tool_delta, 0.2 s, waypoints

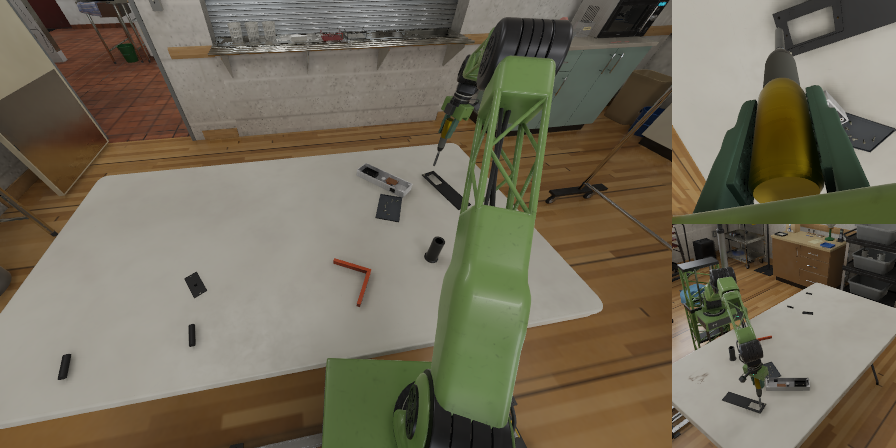R 454 541 990, -14 99 -4, 38 1 -92, 34. Base. Head 2 48. Camera 747, 0 74 67, 100 0 0

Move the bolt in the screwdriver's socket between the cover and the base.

R500500499500500500466 B500500500
